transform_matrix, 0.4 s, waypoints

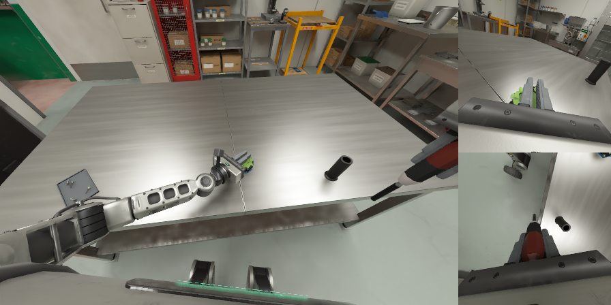R 317 -361 287, 0 0 -100, 81 58 0, 30. L 498 -27 56, 76 -63 -13, -64 -77 3, 8. Base. Head 5 50. Camera 117 7 521, 64 6 -77, 9 -100 0
right matrix: -0.581 0.814 -0.003 0.317 0.814 0.581 0.000 -0.361 0.001 -0.003 -1.000 0.287; gripper: 0.030
left matrix: 0.122 -0.637 0.761 0.498 -0.063 -0.770 -0.635 -0.027 0.990 0.029 -0.135 0.056; gripper: 0.008
base: 0.000 0.000 0.000
head: 0.088 0.874

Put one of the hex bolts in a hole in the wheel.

right matrix: -0.581 0.814 -0.003 0.317 0.814 0.581 0.000 -0.361 0.001 -0.002 -1.000 0.288; gripper: 0.020
left matrix: 0.122 -0.643 0.756 0.498 -0.064 -0.765 -0.641 -0.027 0.990 0.030 -0.135 0.051; gripper: 0.000
